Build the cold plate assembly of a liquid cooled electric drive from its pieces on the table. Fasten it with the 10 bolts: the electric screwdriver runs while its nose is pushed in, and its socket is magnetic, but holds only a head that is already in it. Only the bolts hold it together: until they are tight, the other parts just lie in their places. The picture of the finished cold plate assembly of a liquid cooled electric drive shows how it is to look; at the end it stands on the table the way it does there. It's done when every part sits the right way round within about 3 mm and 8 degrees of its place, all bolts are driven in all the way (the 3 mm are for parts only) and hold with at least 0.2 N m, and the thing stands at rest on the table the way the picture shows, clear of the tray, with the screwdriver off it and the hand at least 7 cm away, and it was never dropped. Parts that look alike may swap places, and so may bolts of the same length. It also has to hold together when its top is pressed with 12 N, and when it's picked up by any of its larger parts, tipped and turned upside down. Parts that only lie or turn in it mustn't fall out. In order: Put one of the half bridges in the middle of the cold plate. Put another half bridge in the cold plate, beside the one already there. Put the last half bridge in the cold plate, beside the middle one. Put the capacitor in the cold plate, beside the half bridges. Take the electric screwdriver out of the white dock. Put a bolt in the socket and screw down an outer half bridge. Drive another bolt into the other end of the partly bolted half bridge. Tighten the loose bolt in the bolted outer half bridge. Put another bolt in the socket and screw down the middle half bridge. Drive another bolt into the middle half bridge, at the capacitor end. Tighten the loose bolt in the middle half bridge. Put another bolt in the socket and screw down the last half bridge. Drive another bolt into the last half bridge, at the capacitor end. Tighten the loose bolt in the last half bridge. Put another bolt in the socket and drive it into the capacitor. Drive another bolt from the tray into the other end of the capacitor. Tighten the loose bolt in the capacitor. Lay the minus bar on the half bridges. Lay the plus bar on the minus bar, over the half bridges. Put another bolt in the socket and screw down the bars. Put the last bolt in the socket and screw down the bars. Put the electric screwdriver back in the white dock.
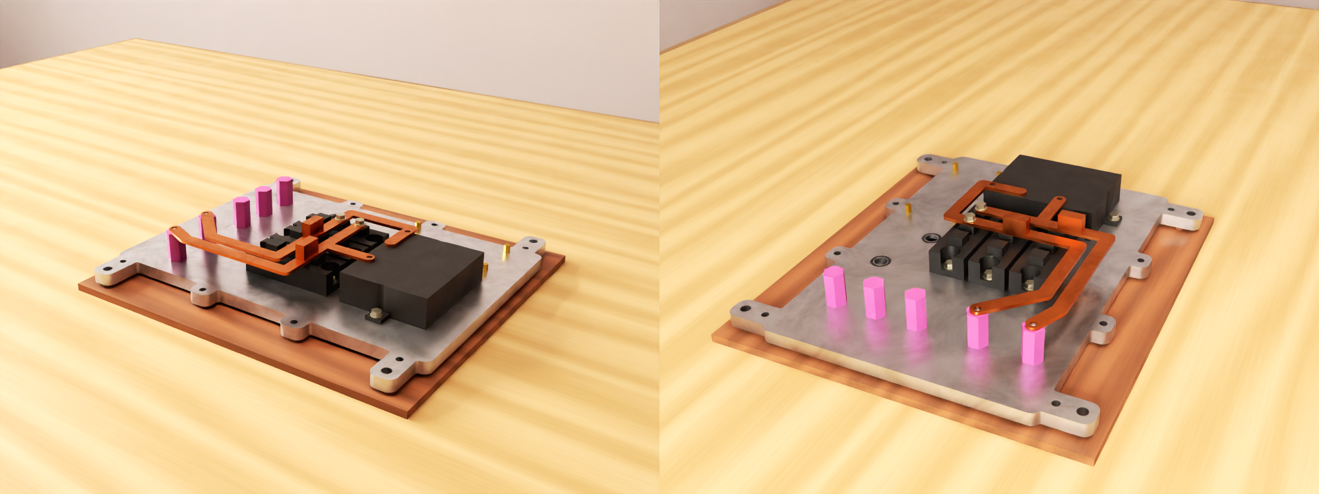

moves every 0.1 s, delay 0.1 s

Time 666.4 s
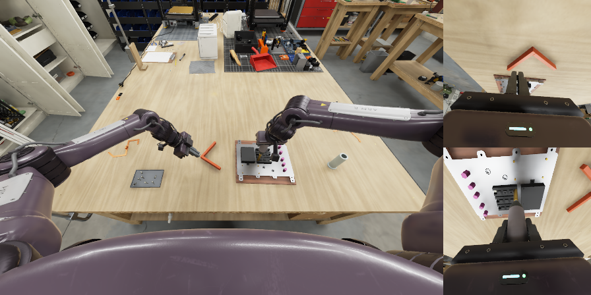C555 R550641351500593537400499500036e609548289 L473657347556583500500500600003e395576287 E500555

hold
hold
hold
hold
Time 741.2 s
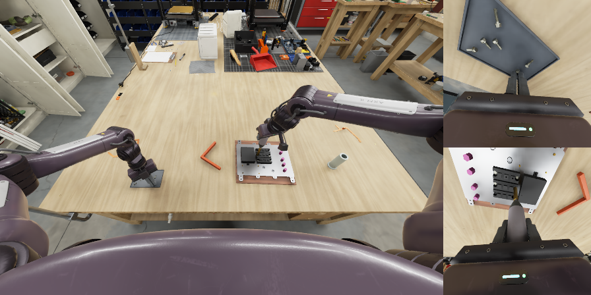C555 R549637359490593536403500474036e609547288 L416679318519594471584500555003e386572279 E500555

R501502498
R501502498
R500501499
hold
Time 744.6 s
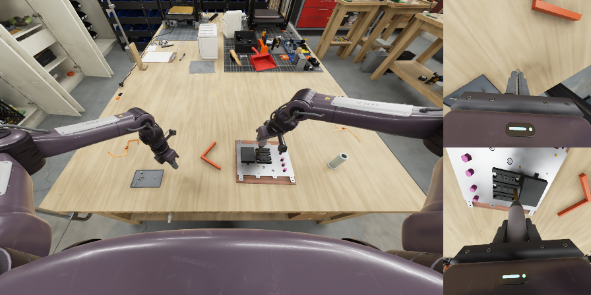C555 R549640359490593536403500474036e609548289 L447663335522597487577475442003e393563289 E500555

L518495509508520497500
R501504499 L517495509507519498500
L516496509506518498500
L516497508507517498500
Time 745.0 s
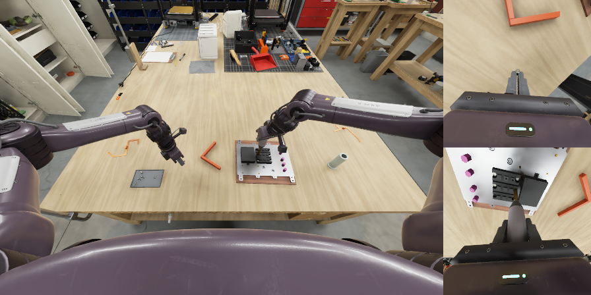C555 R549640359490593536403500474036e609548289 L455661339522597491555480419003e397562293 E500555

R500503499 L517496508507518498500
L516495508507518499500
L516495509507518499500
L516496508507518499500
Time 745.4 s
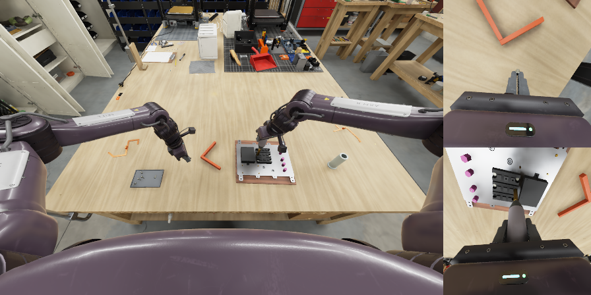C555 R549640359490593536403500474036e609548289 L462660343523597495530488405003e401560296 E500555

L516496507507517499500
R500503499 L516495507506515499500
L515494506505512499500
R501503499 L511494503503507500500
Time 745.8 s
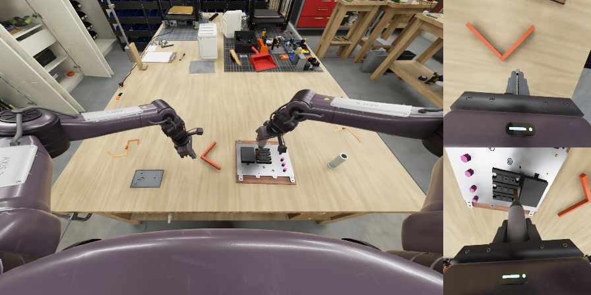C555 R549640359490593536403500474036e609548289 L469658347524597499505498400003e405559299 E500555

R501503498 L507495500501503500500
L504496499e504496503
Re497501503
hold
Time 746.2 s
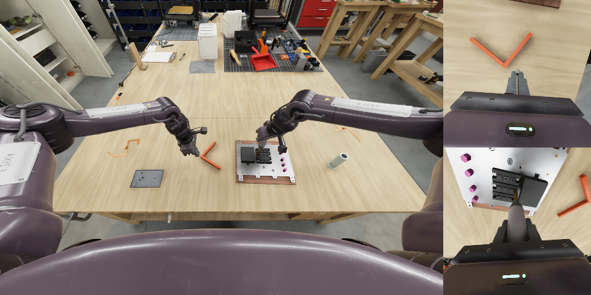C555 R549639359490593536403500474036e609547289 L472655347523597499500499400003e406556300 E500555

hold
hold
hold
L500499499
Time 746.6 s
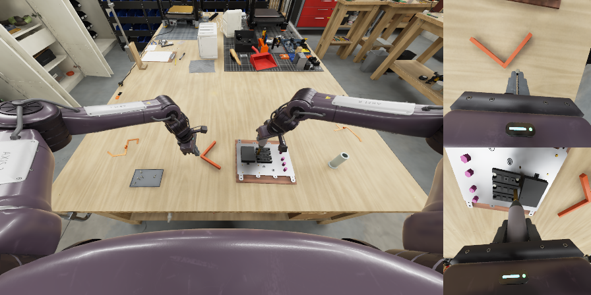C555 R549639359490593536403500474036e609547289 L472655347524597499500499400003e406556300 E500555

hold
hold
hold
hold
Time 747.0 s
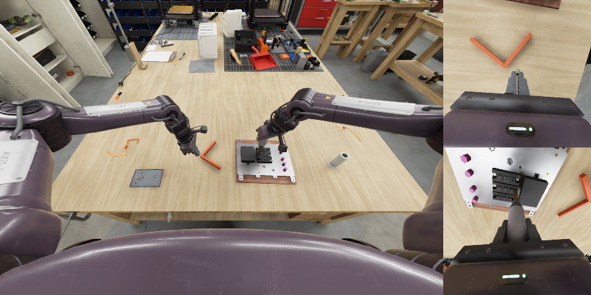C555 R549639359490593536403500474036e609547289 L472654347524597499500499400003e406556300 E500555

hold
hold
hold
hold
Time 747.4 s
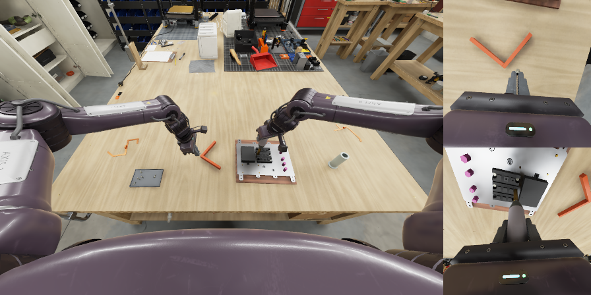C555 R549639359490593536403500474036e609547289 L472654347524597499500499400003e406556300 E500555

hold
hold
hold
hold
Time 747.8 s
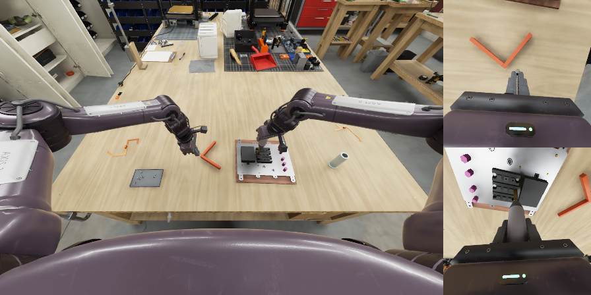C555 R549639359490593536403500474036e609547289 L472654347524597499500499400003e406556300 E500555

hold
hold
hold
hold
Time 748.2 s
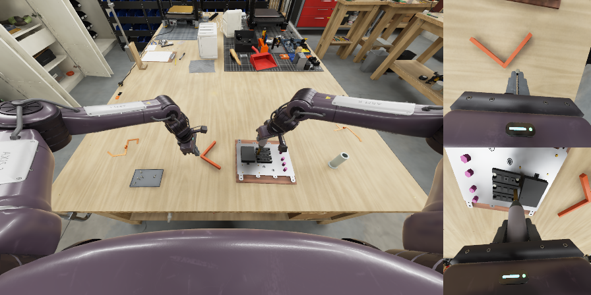C555 R549639359490593536403500474036e609547289 L472654347524597499500499400003e406556300 E500555

hold
hold
hold
hold
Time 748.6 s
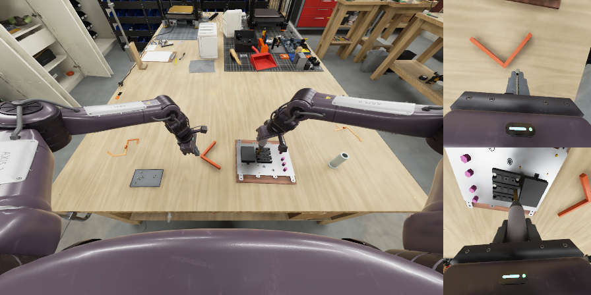C555 R549639359490593536403500474036e609547289 L472654347524597499500499400003e406556300 E500555

hold
hold
hold
hold
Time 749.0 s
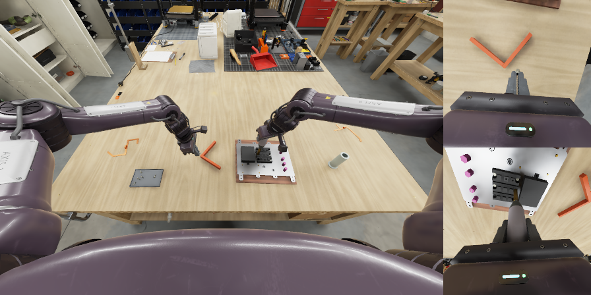C555 R549639359490593536403500474036e609547289 L472654347524597499500499400003e406556300 E500555

hold
hold
hold
hold
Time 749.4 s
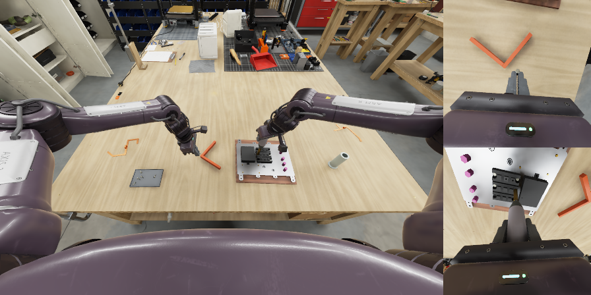C555 R549639359490593536403500474036e609547289 L472654347524597499500499400003e406556300 E500555

hold
hold
hold
hold
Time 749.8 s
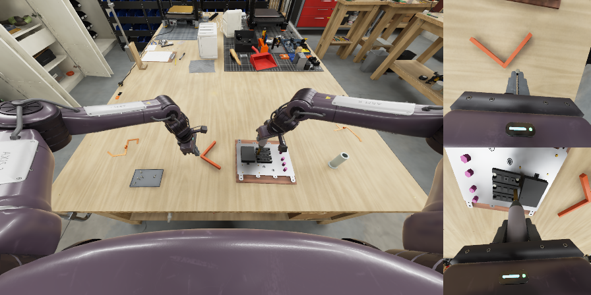C555 R549639359490593536403500474036e609547289 L472654347524597499500499400003e406556300 E500555

hold
hold
hold
hold
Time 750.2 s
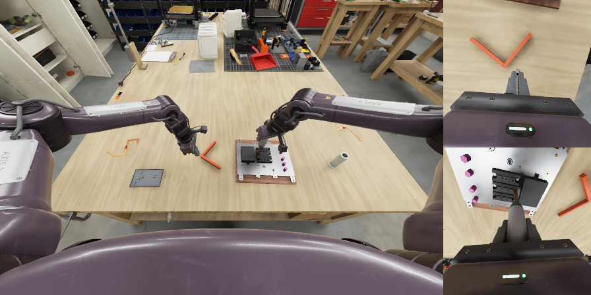C555 R549639359490593536403500474036e609547289 L472654347524597499500499400003e406556300 E500555

hold
hold
hold
hold
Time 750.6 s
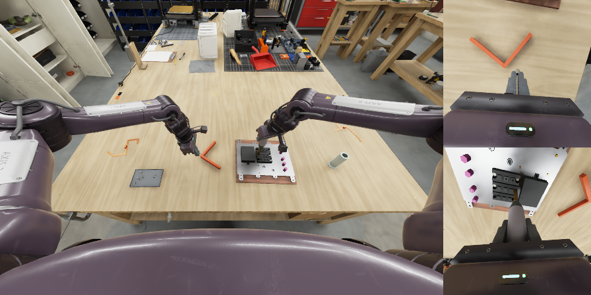C555 R549639359490593536403500474036e609547289 L472654347524597499500499400003e406556300 E500555

hold
hold
hold
hold
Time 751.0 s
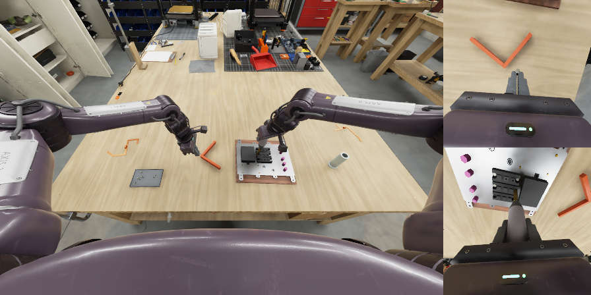C555 R549639359490593536403500474036e609547289 L472654347524597499500499400003e406556300 E500555

hold
hold
hold
hold
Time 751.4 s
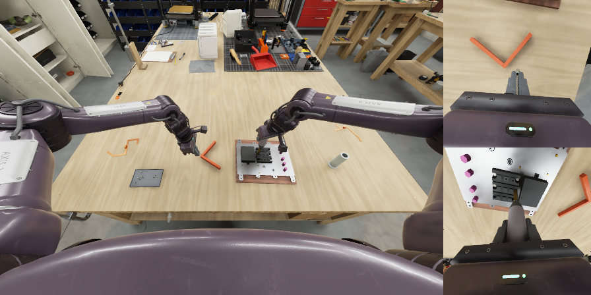C555 R549639359490593536403500474036e609547289 L472654347524597499500499400003e406556300 E500555

hold
hold
hold
hold
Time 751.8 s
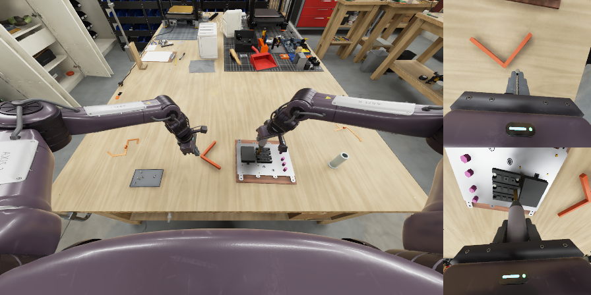C555 R549639359490593536403500474036e609547289 L472654347524597499500499400003e406556300 E500555

hold
R500500499
R501495499
R501489499
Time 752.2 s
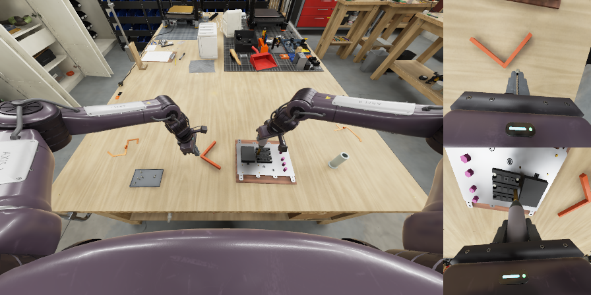C555 R549638359490593536403500474036e609546289 L472654347524597499500499400003e406556300 E500555

R500480498
R501471498 L500499498501501500500
R504471498500501499500
R510474499500503500500 L499499498
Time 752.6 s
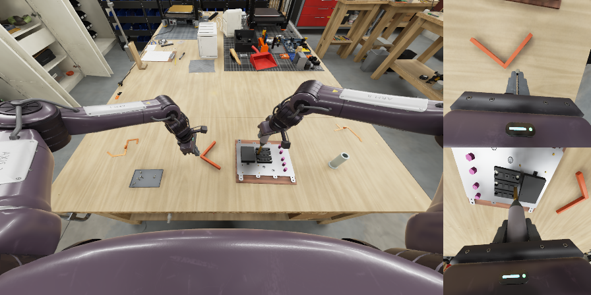C555 R550630358490593536403500475036e611543286 L472655347523597500500500400003e405556300 E500555

R523483500500505500500
R531492499500507500500e511497487
R532500498500507500500
R526505497500506500500
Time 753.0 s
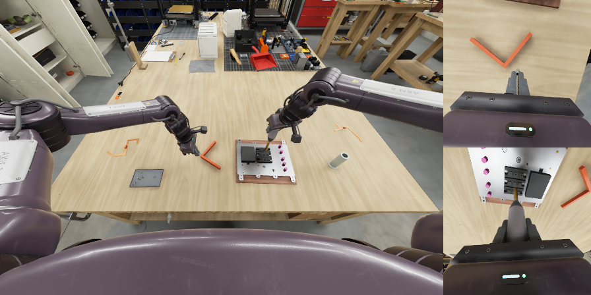C555 R561624359493593536401500483036e616542280 L472655347524597500500500400003e405556300 E500555

R514508497
R503507499
R499503500
R498500499
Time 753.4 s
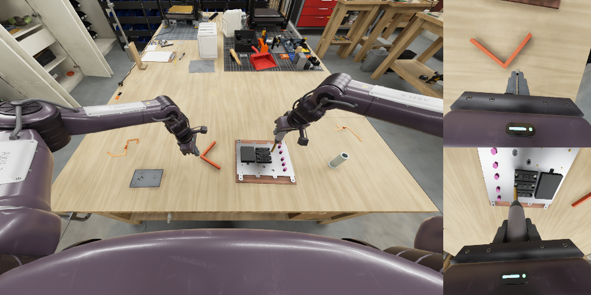C555 R566628358495593536401499487036e617544279 L472655347523597500500500400003e405556300 E500555

hold
hold
hold
hold
hold
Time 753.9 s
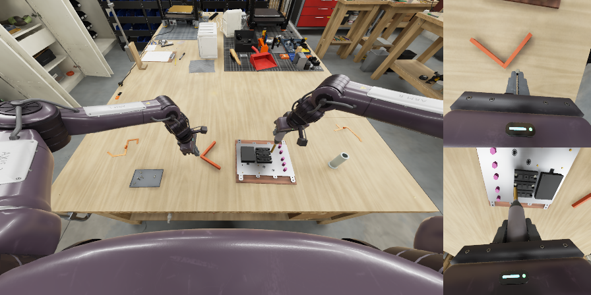C555 R566628358495593536401500487036e617544279 L472655347524597500500500400003e405556300 E500555

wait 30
R499500499
R499502499
R500504498
R500506498
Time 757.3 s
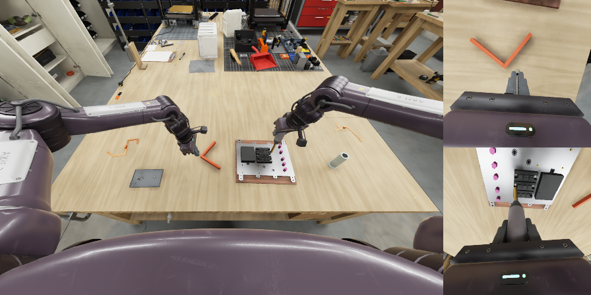C555 R566630358495593536401500487036e617544279 L472655347524597500500500400003e405556300 E500555

R500507499
R500507499
R500505498
R499502499
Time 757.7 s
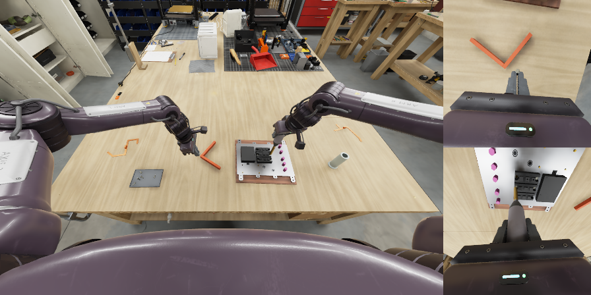C555 R566634358495593536401500487036e616546279 L472655347524597500500500400003e405556300 E500555

R499500499
R499500499
R500500499
R500500500
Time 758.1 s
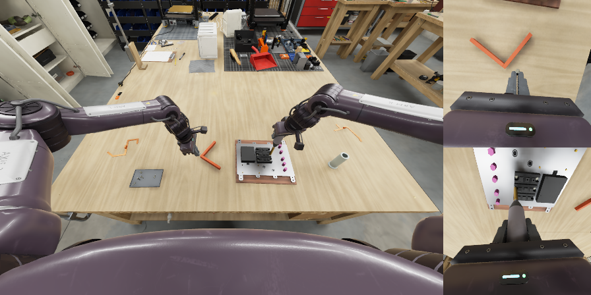C555 R566635359495593536401500487036e616546280 L472655347524597500500500400003e405556300 E500555

R499499499
R498499497
hold
R500500497
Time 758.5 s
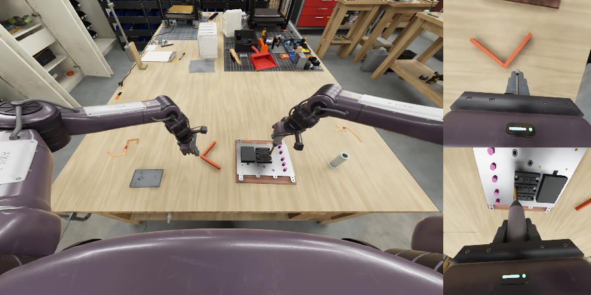C555 R566635359495593536401500487036e616546280 L472655347524597500500500400003e405556300 E500555

hold
R501500498
R500500499
R499499500e496497505
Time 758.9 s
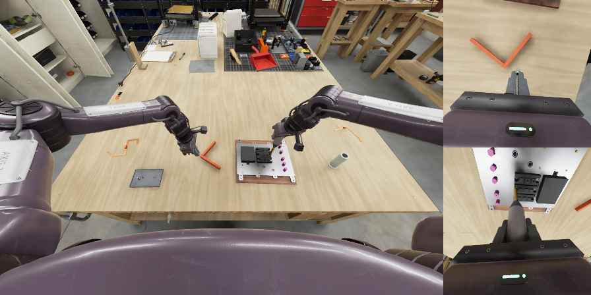C555 R566636358495593536401499487036e616547280 L472655347524597500500500400003e405556300 E500555

R499500499
R499502498
R499503498
R499503499
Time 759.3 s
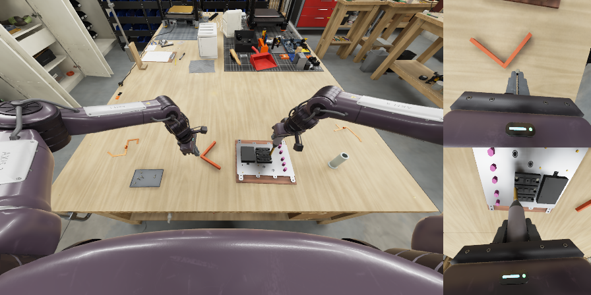C555 R566636359495593537401500487036e616546281 L472655347524597500500500400003e405556300 E500555

R500503500
R500503500
R499499499
R498497498
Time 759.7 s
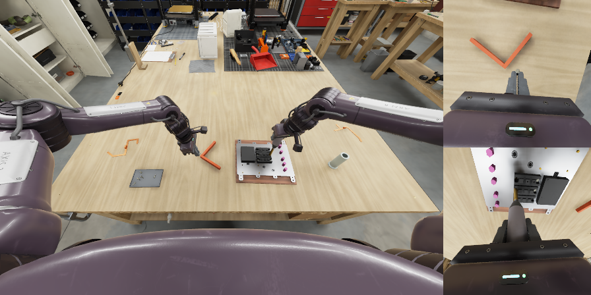C555 R566638358494593536401499487036e616547280 L472655347524597500500500400003e405556300 E500555

R499496497501500499500
R500496497
R502496499
R502497500
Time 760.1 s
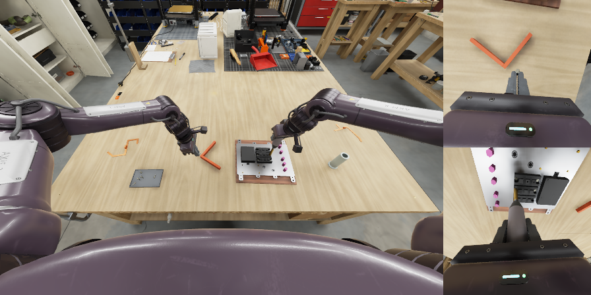C555 R566638358494593536401499487036e616547280 L472655347524597500500500400003e405556300 E500555

R501497501
R499498501
hold
R499498498
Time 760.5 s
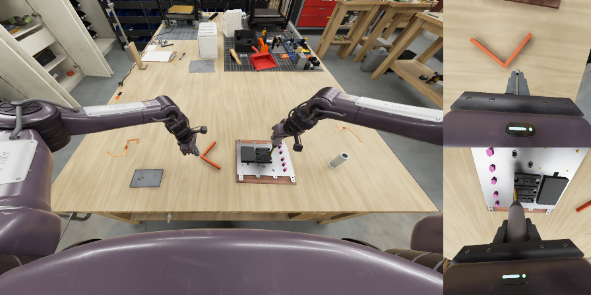C555 R566638359494593535401499487036e616547281 L472655347524597500500500400003e405556300 E500555

hold
R500497498
hold
hold
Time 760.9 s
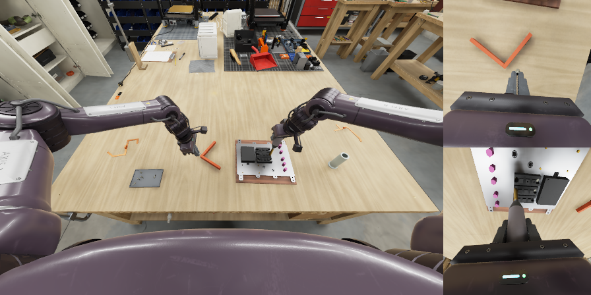C555 R566638358494593536401499487036e616547280 L472655347524597500500500400003e405556300 E500555

R500497499
hold
hold
hold
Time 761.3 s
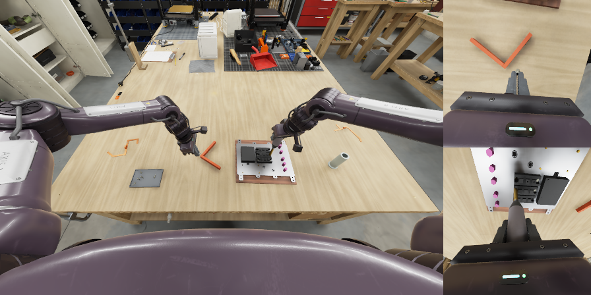C555 R566638358494593536401499487036e616547280 L472655347524597500500500400003e405556300 E500555

R500498499
R500499499
R500500499
R500502499
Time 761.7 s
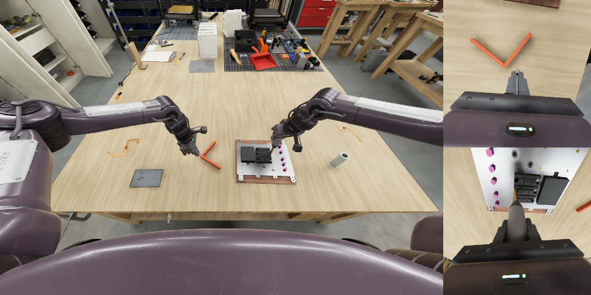C555 R566638359494593536401499487036e616547281 L472655347524597500500500400003e405556300 E500555

R501503499
R501503498
R501503499
hold
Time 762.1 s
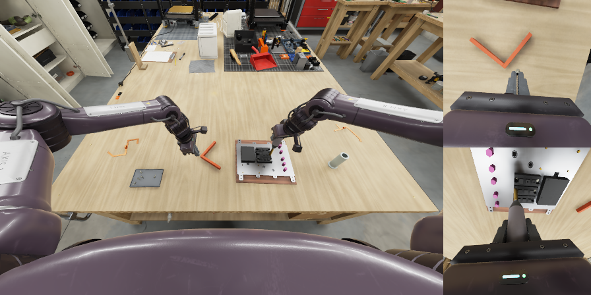C555 R566639359494593536401499487036e616547281 L472655347524597500500500400003e406556300 E500555

hold
hold
R500503498
hold
